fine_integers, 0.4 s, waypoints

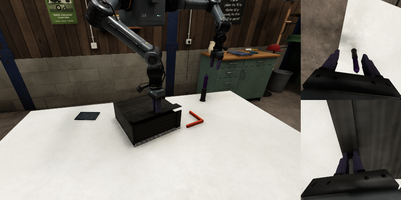R 459 -300 165, 8 -2 -100, -98 19 -8, 17. L 413 371 267, 0 0 -100, 91 -42 0, 68. Base. Camera 958 -766 581, -68 57 -46, 65 76 -2
45858,-29992,16528,-19705,23796,-980,1686,41329,37066,26711,-26503,-16866,-50,6784,0,0,0

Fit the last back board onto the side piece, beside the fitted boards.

45908,-29980,15488,-19645,23729,-1015,0,41331,37073,26717,-26500,-16865,-50,6784,12,-16,-2
